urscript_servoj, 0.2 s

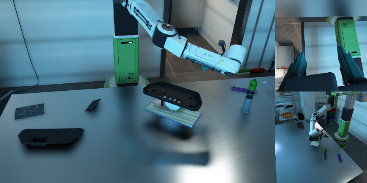R joints -12 74 -98 52 -57 103 -130, 626 384 228, -75 -13 -65, 22 -97 -6, 58. Torso joints 494. Base. Camera 1741 -161 844, -83 12 -55, 14 99 0
servoj([-0.2097, 1.2979, -1.7175, 0.9015, -0.9950, 1.8028, -2.2657])
rq_move(97)
set_torso([0.494])
set_base([0.000, 0.000, 0.0000])

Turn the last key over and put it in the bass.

servoj([-0.1494, 1.2263, -1.6896, 1.0978, -0.9517, 1.7001, -2.0417])
rq_move(84)
set_base([0.000, 0.000, 0.0001])
